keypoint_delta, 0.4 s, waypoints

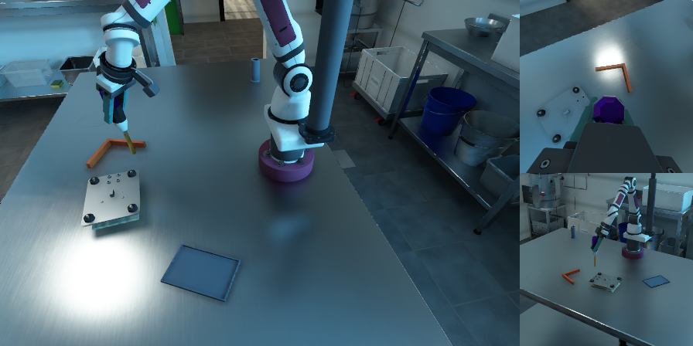R -369 383 631, -43 87 22, 39 -4 92, 33. Camera 588, 0 68 73, 100 0 0

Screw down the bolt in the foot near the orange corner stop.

R488512472497496497486500481
